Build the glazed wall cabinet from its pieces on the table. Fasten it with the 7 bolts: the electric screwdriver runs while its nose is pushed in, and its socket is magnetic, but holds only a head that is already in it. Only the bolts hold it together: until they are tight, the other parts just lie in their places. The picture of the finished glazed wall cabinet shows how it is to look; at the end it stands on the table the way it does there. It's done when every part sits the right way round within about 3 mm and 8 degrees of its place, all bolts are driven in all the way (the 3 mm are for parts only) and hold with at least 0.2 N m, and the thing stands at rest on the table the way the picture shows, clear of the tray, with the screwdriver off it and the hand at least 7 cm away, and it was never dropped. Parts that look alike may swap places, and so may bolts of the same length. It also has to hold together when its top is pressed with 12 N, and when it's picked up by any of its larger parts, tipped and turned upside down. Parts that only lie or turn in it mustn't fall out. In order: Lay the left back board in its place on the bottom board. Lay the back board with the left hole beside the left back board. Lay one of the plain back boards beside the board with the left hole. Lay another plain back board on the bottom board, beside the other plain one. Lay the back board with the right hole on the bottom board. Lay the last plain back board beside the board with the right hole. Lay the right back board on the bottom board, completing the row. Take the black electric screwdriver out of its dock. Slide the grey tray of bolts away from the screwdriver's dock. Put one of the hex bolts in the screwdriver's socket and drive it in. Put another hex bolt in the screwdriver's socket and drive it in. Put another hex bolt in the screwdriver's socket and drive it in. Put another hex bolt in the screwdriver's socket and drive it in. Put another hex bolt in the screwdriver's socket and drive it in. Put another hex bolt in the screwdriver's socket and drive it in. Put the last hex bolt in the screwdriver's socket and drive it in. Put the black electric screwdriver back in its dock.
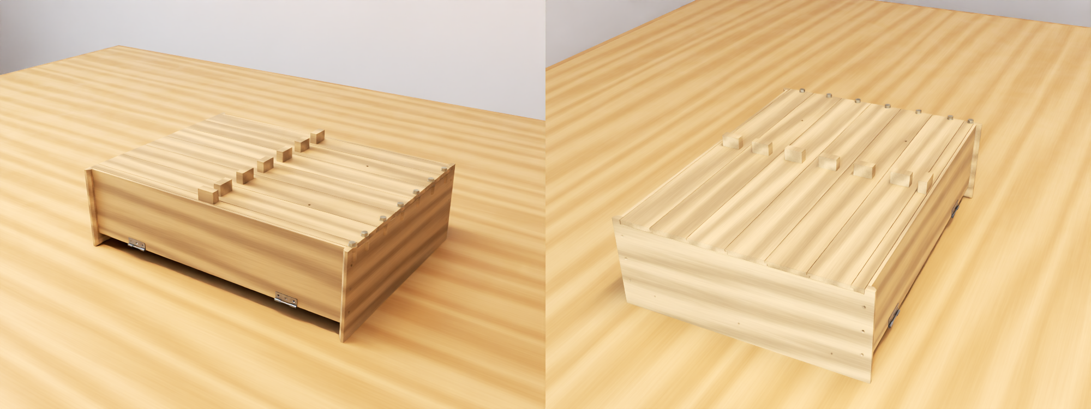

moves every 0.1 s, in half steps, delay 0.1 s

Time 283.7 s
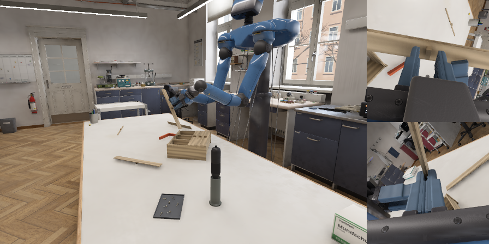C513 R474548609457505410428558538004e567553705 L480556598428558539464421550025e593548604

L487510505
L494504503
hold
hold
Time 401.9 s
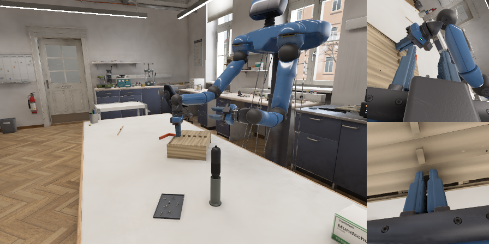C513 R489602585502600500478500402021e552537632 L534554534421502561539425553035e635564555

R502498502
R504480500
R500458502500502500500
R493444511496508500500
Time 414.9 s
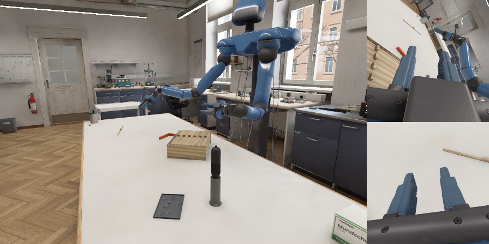C513 R408571692437562454441500581036e525545716 L526554567415502553533424556035e624564599

B496472509
B494463511
B493456513
B492452515
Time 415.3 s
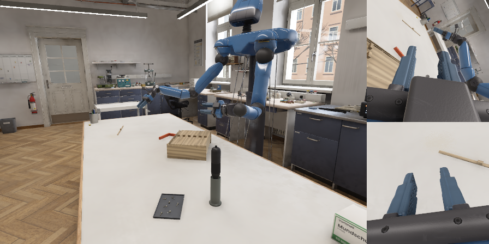C513 R402571700438562452438500579036e518545727 L524554578413502550531425558035e621564613

B493451516
B493452516
B493456515
B494461513
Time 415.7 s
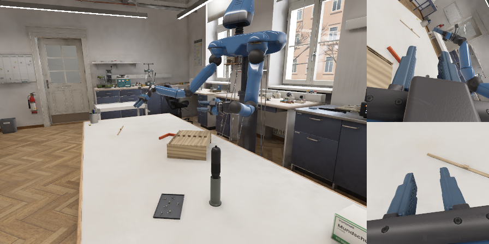C513 R393571709441562449435500576036e508545741 L521554593411502546528424559035e616564633

R502498500 B495468510
B496478507
B498488503
B499494502
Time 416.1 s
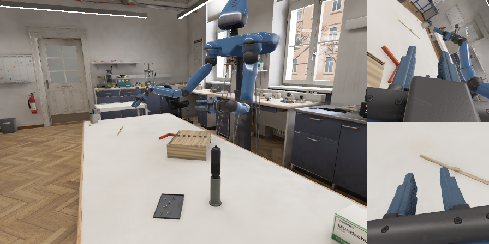C513 R389571714442562447433500574036e503545748 L519554601410503544527425560035e613564642

B497491503
B495482506
B492472509
B490464512
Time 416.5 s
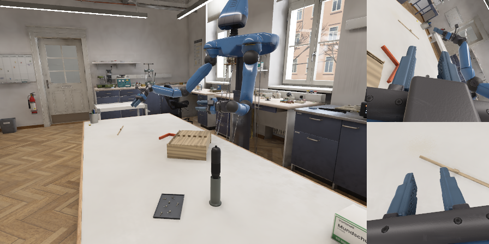C513 R387571715443562447432499573036e500545753 L519554604409502542526424560035e612564649

B488458514
B488455516
B488454516
B488455516
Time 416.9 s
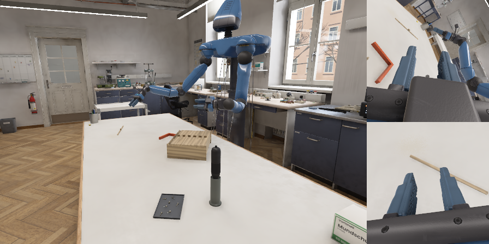C513 R380571725445562444428500570036e491545767 L517554621408502538523425561035e608564668

B489459514
B490464512
B492471510
B494480507
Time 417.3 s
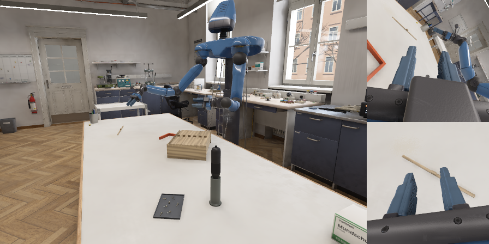C513 R373571732447562441426500567036e483545778 L514554633406502534521425562035e604564684

B497490504
B498495502
B497491503
B493482506
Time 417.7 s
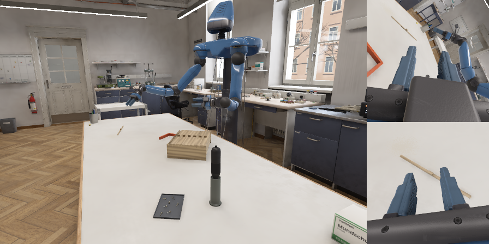C513 R372571732448562441425500566036e481545781 L514554635406502533520424562035e603564688

B489473510
B486466512
B484460513
B483457515
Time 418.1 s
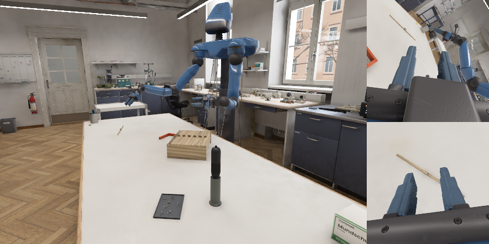C513 R368571740450562439423500564036e475545791 L513554648405502530518425563035e600564703

B483456516
B484457516
B485460514
B486465512
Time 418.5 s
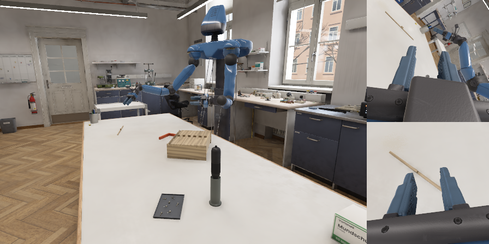C513 R362571748453562437420500560036e466545804 L511554662403502526515425564035e595564722

B488472510
B492480508
B496489504
hold
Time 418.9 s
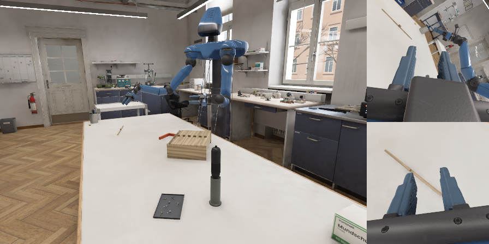C513 R358571753455562436419500558036e462545811 L510554671403502523514425564035e593564731

hold
hold
hold
hold
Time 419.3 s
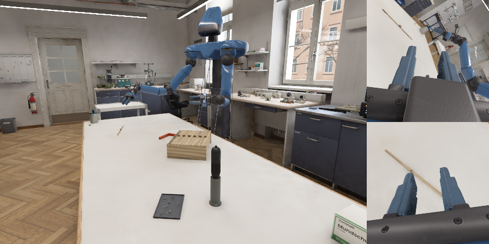C513 R359571752454562436419500558036e462545811 L510554669403502523514424564035e593564731

hold
hold
hold
hold
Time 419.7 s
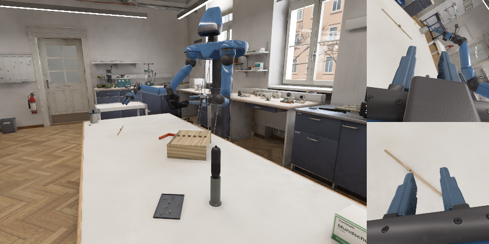C513 R358571752454562436419500558036e462545811 L510554670403502523514425564035e593564731

hold
hold
hold
hold
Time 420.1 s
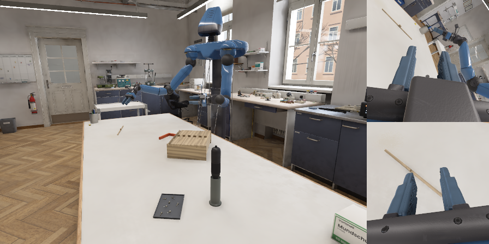C513 R359571752454562436419500558036e462545811 L510554670403502523514425564035e593564731

hold
hold
hold
hold
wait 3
